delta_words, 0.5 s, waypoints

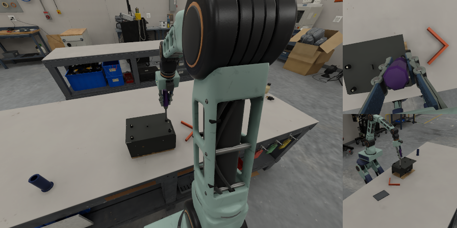R -32 398 572, -9 96 25, 95 0 32, 27. Base. Camera 691, 0 65 76, 100 0 0

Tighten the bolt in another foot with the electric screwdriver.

R right 0 close 27
